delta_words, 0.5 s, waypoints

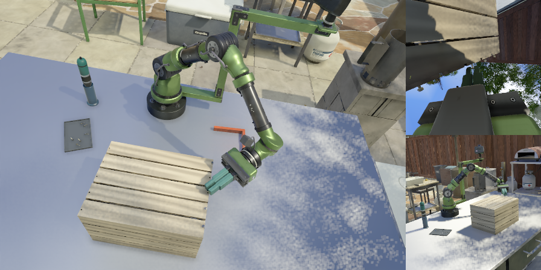R 99 627 333, -78 21 -60, 61 0 -79, 6. Camera 840, 9 77 63, 99 -12 0

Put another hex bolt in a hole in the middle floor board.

R down 1 cw 1 open 15
